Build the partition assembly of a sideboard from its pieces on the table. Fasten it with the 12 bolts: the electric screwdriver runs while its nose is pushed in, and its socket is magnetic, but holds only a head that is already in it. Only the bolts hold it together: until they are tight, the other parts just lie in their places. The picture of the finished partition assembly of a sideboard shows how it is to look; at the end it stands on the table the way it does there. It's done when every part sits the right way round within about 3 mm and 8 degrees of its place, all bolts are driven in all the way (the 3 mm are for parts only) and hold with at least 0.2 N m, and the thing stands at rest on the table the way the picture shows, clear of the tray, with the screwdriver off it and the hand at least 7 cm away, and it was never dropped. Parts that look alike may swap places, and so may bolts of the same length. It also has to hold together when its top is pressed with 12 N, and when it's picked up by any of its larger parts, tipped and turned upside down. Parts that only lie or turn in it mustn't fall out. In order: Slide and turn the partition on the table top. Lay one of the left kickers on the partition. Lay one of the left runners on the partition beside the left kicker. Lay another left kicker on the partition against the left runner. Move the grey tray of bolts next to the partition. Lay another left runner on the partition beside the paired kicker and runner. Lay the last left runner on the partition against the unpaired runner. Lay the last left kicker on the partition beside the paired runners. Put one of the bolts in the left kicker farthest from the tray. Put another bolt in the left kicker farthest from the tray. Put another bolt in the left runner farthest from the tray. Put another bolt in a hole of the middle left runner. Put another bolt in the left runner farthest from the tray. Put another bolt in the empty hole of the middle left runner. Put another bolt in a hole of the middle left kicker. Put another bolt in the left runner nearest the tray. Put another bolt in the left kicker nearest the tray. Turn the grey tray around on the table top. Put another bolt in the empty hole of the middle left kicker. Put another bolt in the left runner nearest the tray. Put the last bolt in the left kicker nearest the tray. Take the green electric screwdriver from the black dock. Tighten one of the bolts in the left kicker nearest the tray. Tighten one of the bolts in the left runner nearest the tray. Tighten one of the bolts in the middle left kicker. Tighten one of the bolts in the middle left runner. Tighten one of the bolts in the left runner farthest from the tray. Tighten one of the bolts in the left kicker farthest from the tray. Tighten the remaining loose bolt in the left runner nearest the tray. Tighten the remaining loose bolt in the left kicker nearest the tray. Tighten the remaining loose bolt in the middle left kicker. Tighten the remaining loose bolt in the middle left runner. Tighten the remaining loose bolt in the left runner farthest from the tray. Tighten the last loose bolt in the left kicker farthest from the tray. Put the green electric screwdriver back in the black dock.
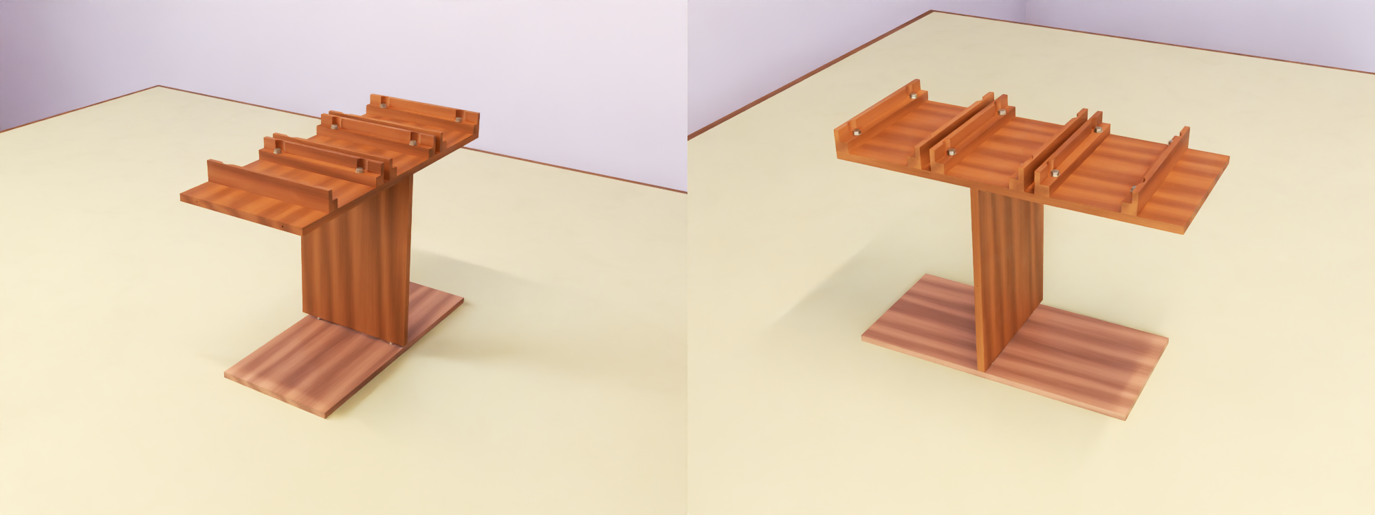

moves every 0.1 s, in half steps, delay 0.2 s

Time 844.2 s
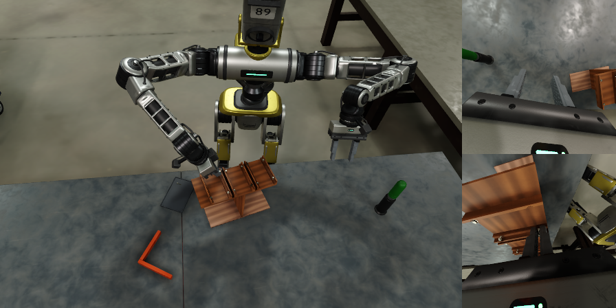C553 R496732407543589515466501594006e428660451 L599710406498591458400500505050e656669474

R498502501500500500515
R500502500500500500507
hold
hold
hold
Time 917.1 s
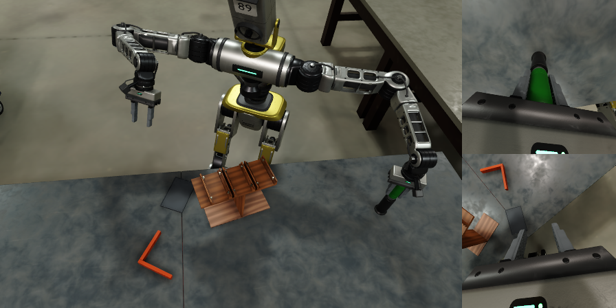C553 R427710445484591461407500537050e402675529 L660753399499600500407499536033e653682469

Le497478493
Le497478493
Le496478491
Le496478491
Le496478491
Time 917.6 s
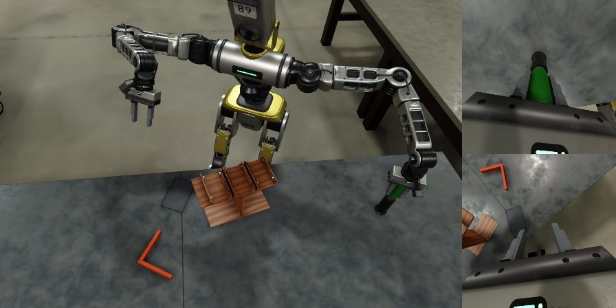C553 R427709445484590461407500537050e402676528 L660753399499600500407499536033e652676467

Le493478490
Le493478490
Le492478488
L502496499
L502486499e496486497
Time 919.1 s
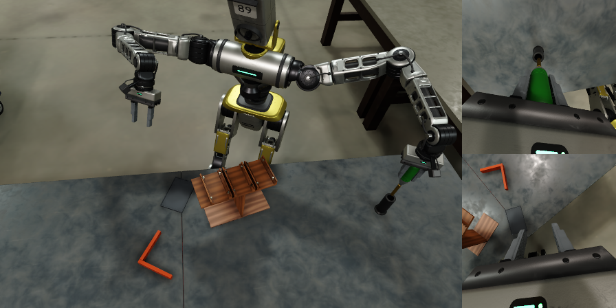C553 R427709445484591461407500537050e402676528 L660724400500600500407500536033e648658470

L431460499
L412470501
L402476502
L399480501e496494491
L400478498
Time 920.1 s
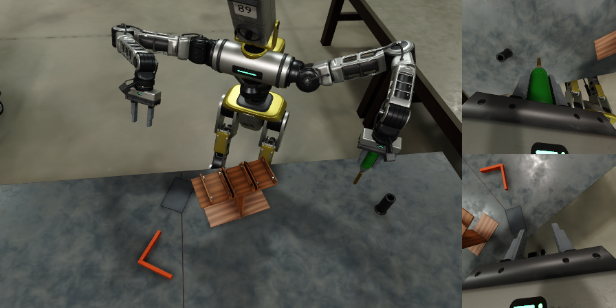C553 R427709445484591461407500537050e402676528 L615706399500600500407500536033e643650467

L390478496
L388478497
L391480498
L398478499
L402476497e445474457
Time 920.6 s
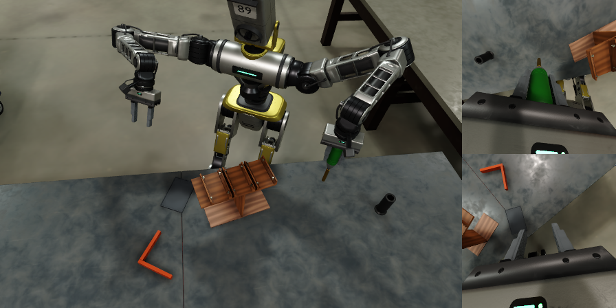C553 R427709445484591461407500537050e402676528 L585701399501600500407500537033e632640455

L400476494e451494448
L404480492e452502445
L412482495e452504450
L428484496e461506459
L451490499e474512468
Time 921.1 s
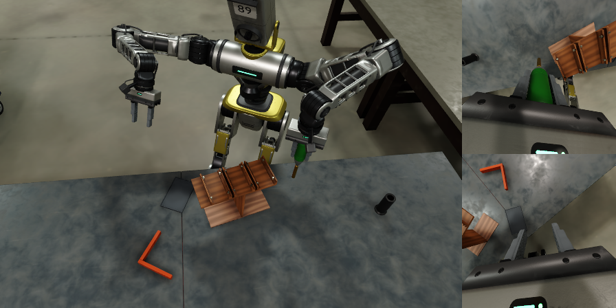C553 R427709445484591461407500537050e402676528 L558696398501600501407500537033e617634443

L472494497
hold
L497498499
hold
hold
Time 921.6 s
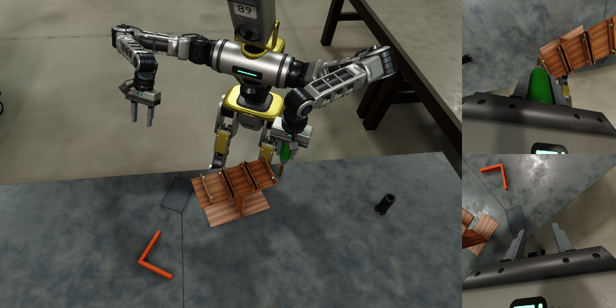C553 R427709445484591461407500537050e402676528 L548694398500600500407500536033e610635436

hold
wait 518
Le493488510
Le488478517
R506500495500498500460 L507496501e494482516
R517502485497494499460 L522498499
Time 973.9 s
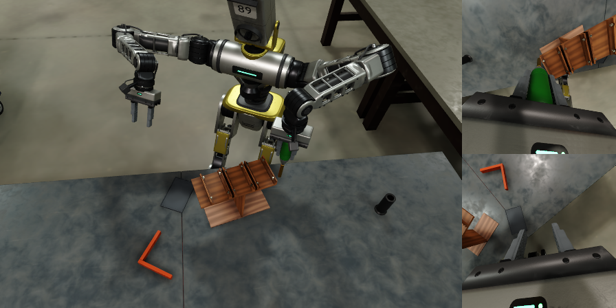C553 R427709445484591461407500537050e402676528 L548694398500600500407500537033e609634437

R535506471495488498460 L545500497
R556506454493480499480 L571502496
R572506442490474498500 L586512500500498500500
R580508436488472497500e507486435 L588526505502494499500
R582510435488472497500 L582542515502488499500
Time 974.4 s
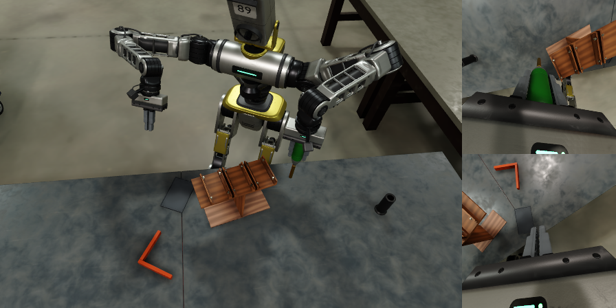C553 R436711437490589455403502526000e402675522 L560695397499600500407500536033e616634441

R580508436488472499500 L575560524499484498500
R580504436487472500500 L571570529499482498500
R582502435484472499500e521496433 L572566531502482499500e570588531
R573504444487474500500 L564556528502484499500
R558502455489480501500 L550546523500486500500
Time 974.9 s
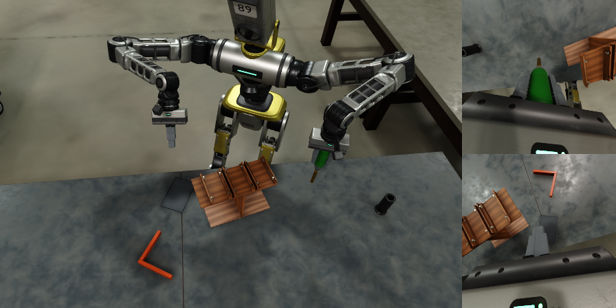C553 R459712419505583445400505499000e405673503 L582710403500600500403500524033e635648448

R545502464489484501500 L541538521499490498500e532562527
R541504465488486499500 L538536520501490497500
R544508462488484499500 L547540520502488499500
R549512457489482501500 L558548524500488500500
R549522457487482501500 L556550520500486500500
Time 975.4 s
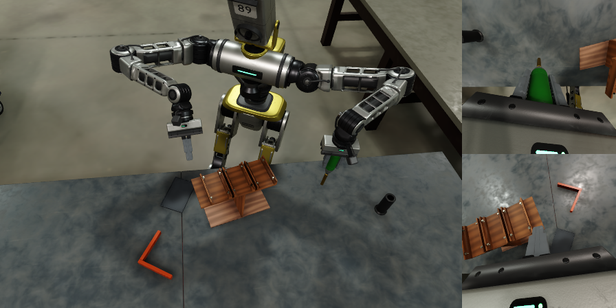C553 R474714407515577438402504481000e411673489 L595723408500600500401500512033e647668456

R540538462487484501500 L535546504500486500500
R528552469491486500500e512526479 L508534479500490500500
R515550480496492500500 L475518452
R506540489 L453504436
R502528495498498501500 L453496436499498498500e486656414
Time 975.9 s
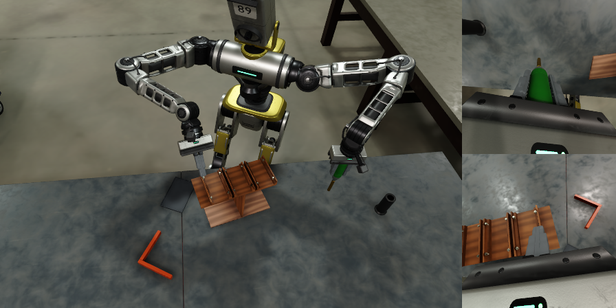C553 R484723397524571434406500466000e416679480 L603735408499600500400499502033e648662464

R499518498 L460494443e466658423
R498512501 L461486450500496500500
R498512501 L454458458500492500500e445560431
R499510498 L453436471500486500500e453508438
R500508500 L461428483497482499500e466478452
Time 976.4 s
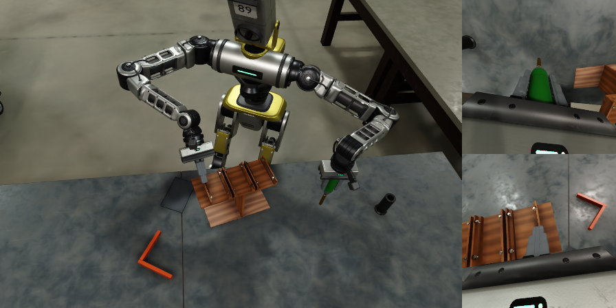C553 R485729395524571434406499465000e416683478 L591732392499600501400499499033e641698443

R500510500 L466430489500482500500e479456464
R500512500502502499500 L470430492500484500500e485438472
L472428491500484500500e485432478
Re500506500 L472428491498482501500e483430482
L464426490498480501500e477430480
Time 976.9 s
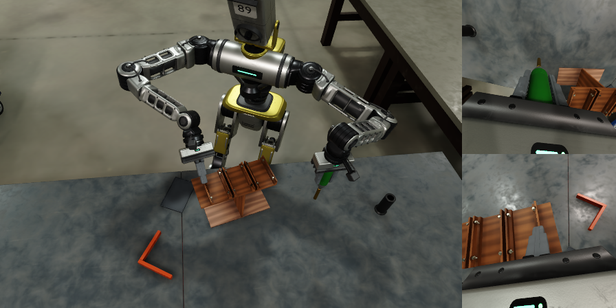C553 R485730395524570433406499466000e416683478 L581713389500600501401500483033e632691430

R499512503e500508500 L453424489500480500500e464428475
L437436488501484502500e453430475
Re499508498 L423448492500490500500e445434477
L411466493498494501500e440438480
L402488493498498501500e436442481
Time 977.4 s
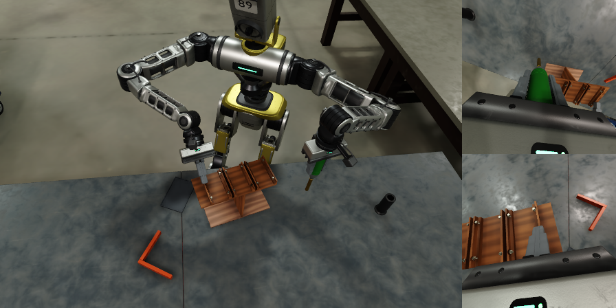C553 R485730395524569432406499466000e416684479 L568696386499600501406500467033e624672423

L400500494e431452479
L398504495
L396504495
L395502494
L395502494
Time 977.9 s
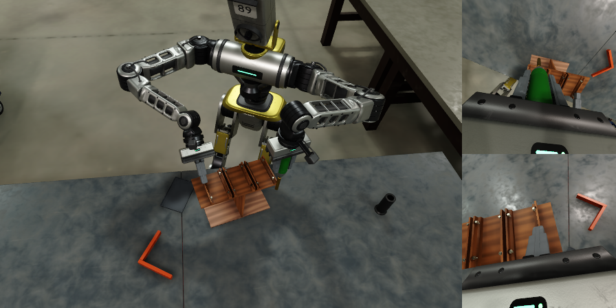C553 R485730395524570432406499466000e416684478 L541694385500600501406500466033e605659417

L396508495
L396508495
L395506494
L397502493
L401500491
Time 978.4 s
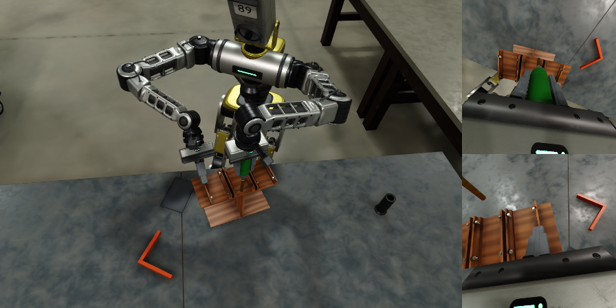C553 R485730395524570432406499466000e416684479 L513695384500600501406500466033e579657413

L419500492
L445500495
L471498496
L490498498
hold
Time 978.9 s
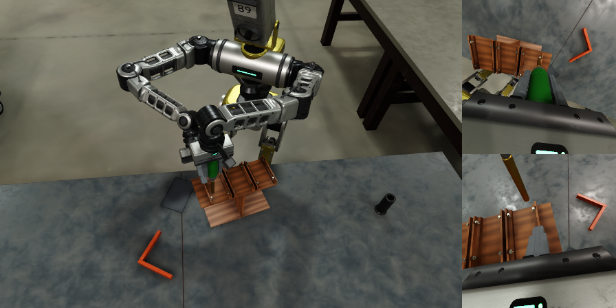C553 R485730395524570432406500466000e416684479 L491696382500600501406500466033e552658418

hold
hold
hold
hold
hold
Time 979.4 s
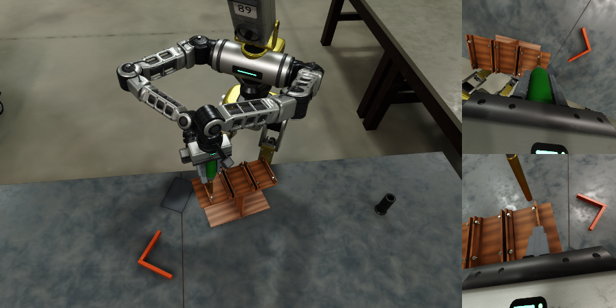C553 R485730395524570432406499466000e416684479 L491695382499600500406499466033e551658419

hold
hold
hold
hold
hold
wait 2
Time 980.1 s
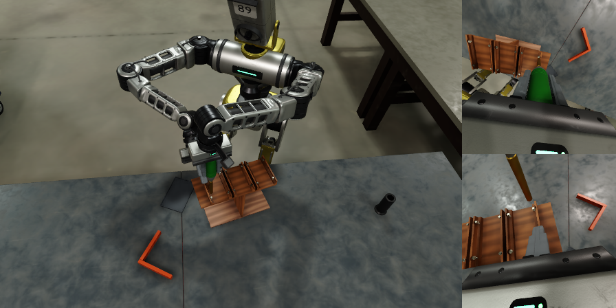C553 R485730395524570432406500466000e416684479 L491695382499600500406499466033e551658419

hold
hold
hold
hold
hold
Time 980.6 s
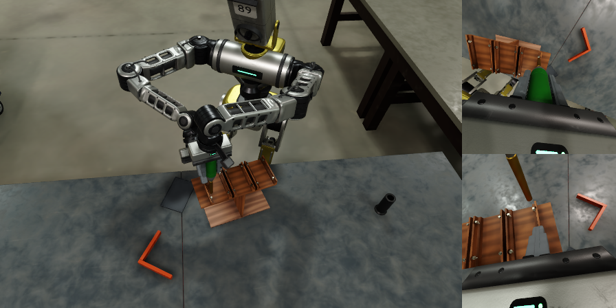C553 R485730395524570432406500466000e416684479 L491695382499600500406499466033e551658419

hold
hold
hold
hold
hold
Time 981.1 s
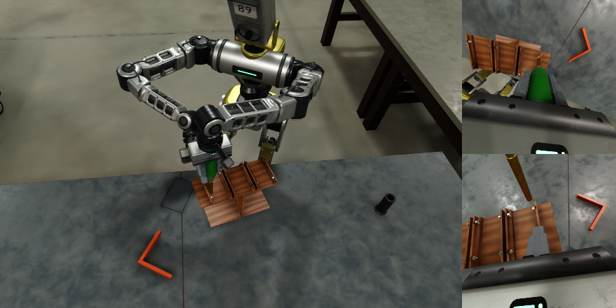C553 R485730395524570432406500466000e416684479 L491695382499600500406499466033e551658419

hold
hold
hold
hold
hold
hold
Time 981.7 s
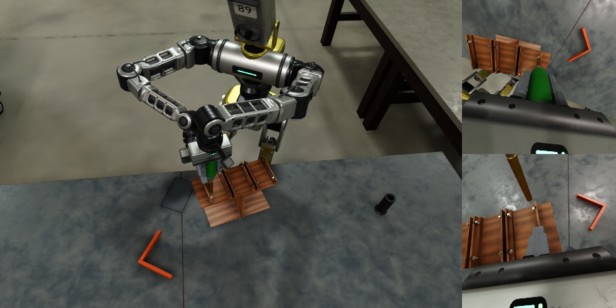C553 R485730395524570432406500466000e416684479 L491695382499600500406499466033e551658419

hold
hold
hold
hold
hold
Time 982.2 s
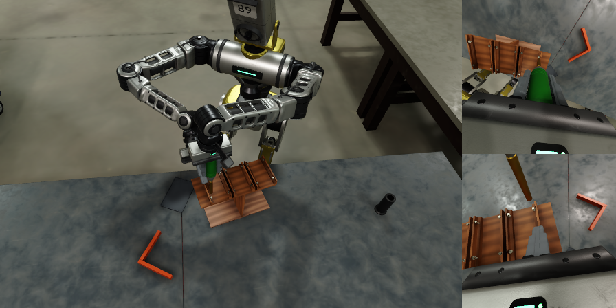C553 R485730395524570432406500466000e416684479 L491695382499600500406499466033e551658419

hold
hold
hold
hold
hold
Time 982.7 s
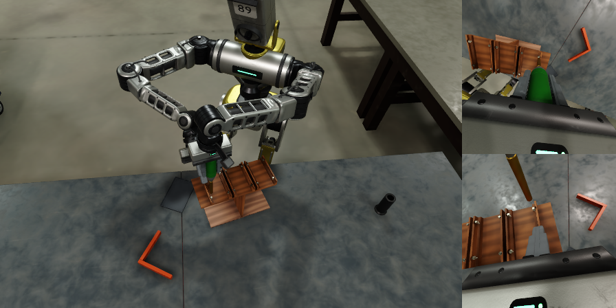C553 R485730395524570433406500466000e416684479 L491695382499600500406499466033e551658419

hold
hold
hold
hold
hold
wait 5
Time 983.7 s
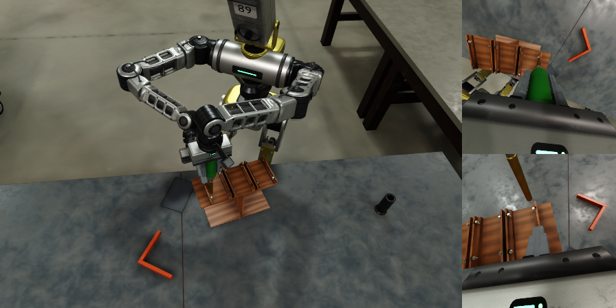C553 R485730395524570433406500466000e416684479 L491695382499600500406499466033e551658419

hold
hold
hold
hold
hold
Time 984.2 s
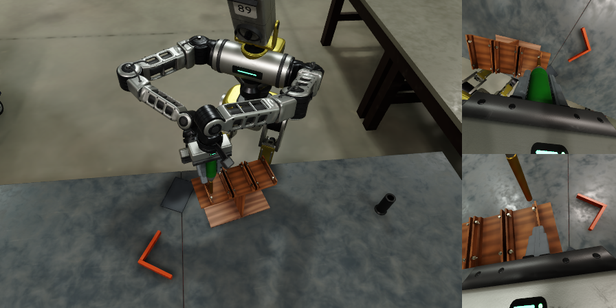C553 R485730395524570433406500466000e416684479 L491695382499600500406499466033e551658419

hold
hold
hold
hold
hold
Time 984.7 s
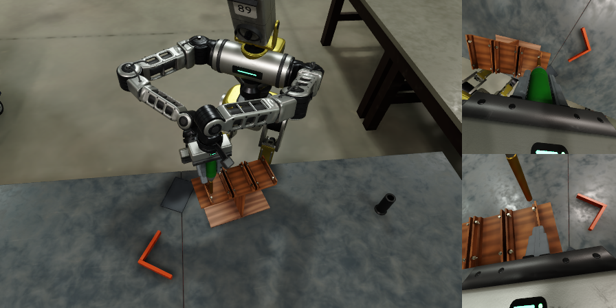C553 R485730395524570433406500466000e416684479 L491695382499600500406499466033e551658419

hold
hold
hold
hold
hold
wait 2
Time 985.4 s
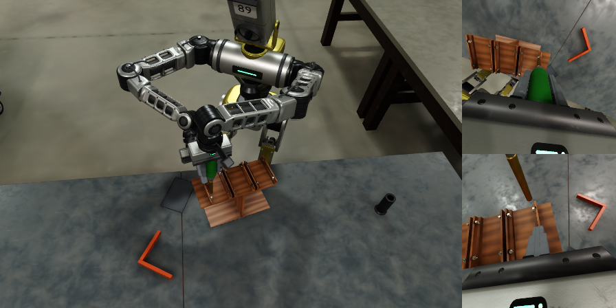C553 R485730395524570433406500466000e416684479 L491695382499600500406499466033e551658419

hold
hold
hold
hold
hold
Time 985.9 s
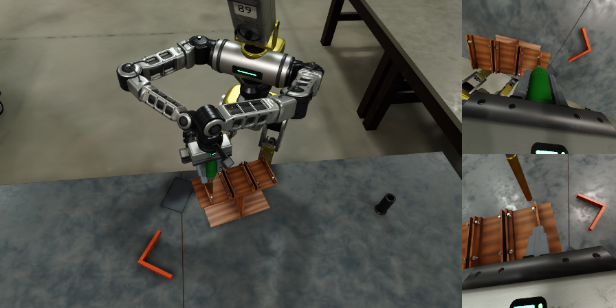C553 R485730395524570433406500466000e416684479 L491695382499600500406499466033e551658419

hold
hold
hold
hold
hold
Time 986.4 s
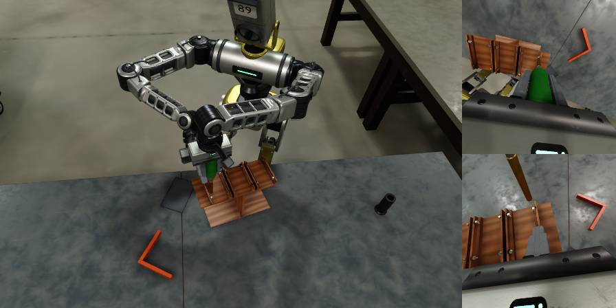C553 R485730395524570433406500466000e416684479 L491695382499600500406499466033e551658419

hold
hold
hold
hold
hold
hold
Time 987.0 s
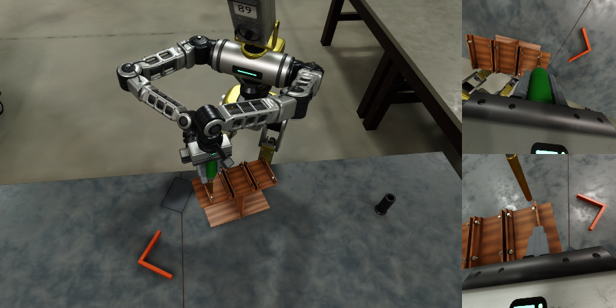C553 R485730395524570433406500466000e416684479 L491695382499600500406499466033e551658419

hold
hold
hold
hold
hold
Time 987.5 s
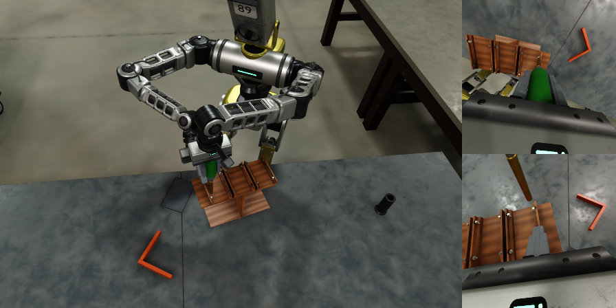C553 R485730395524570433406500466000e416684479 L491695382499600500406499466033e551658419

hold
hold
hold
hold
hold
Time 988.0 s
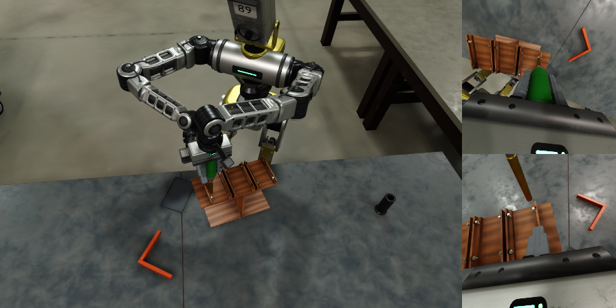C553 R485730395524570433406500466000e416684479 L491695382499600500406499466033e551658419

hold
hold
hold
hold
hold
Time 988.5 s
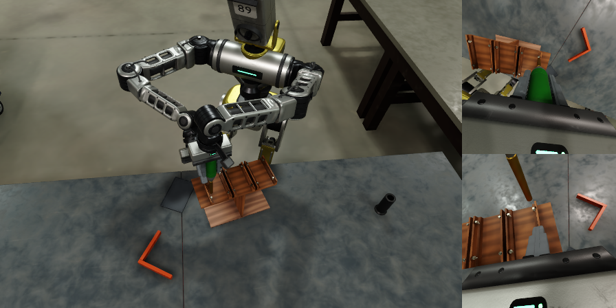C553 R485730395524570433406500466000e416684479 L491695382499600500406499466033e551658419

hold
hold
hold
hold
hold
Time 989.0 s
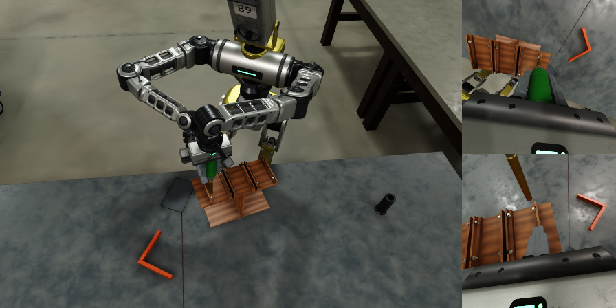C553 R485730395524570433406500466000e416684479 L491695382499600500406499466033e551658419

hold
hold
hold
hold
hold
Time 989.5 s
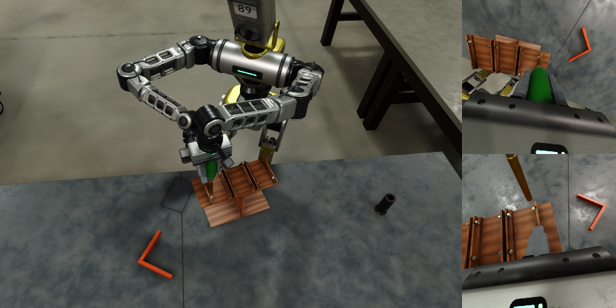C553 R485730395524570433406500466000e416684479 L491695382499600500406499466033e551658419

hold
hold
hold
hold
hold
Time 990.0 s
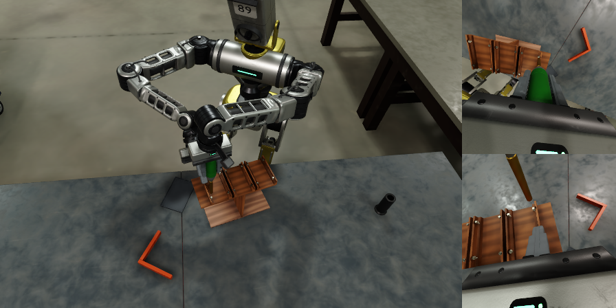C553 R485730395524570433406500466000e416684479 L491695382499600500406499466033e551658419

hold
hold
hold
hold
hold
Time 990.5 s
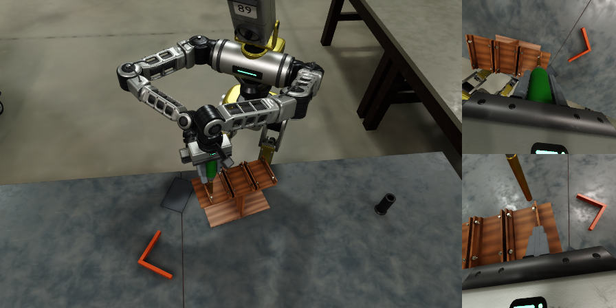C553 R485730395524570433406500466000e416684479 L491695382499600500406499466033e551658419

L499500498
L499506498
L499512498
L499522498
L499528498
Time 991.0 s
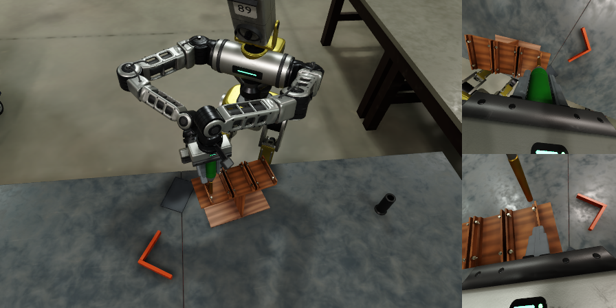C553 R485730395524570432406500466000e416684479 L491696382499600500406499466033e551659418

L500524500
L501516502
L501512502
L500510500
L500508500
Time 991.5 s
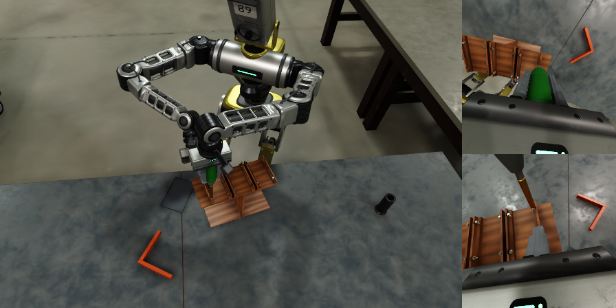C553 R485730395524570433406500466000e416684479 L491702382499600500406499466033e553661417

L500506500
hold
hold
L498506501
hold
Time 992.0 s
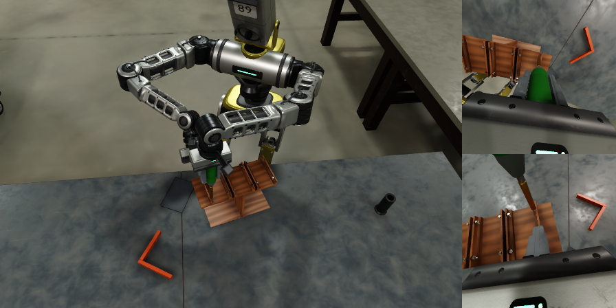C553 R485730395524570432406499466000e416684479 L491703383499600500406499466033e554662416

hold
hold
L500508500
hold
L499508498
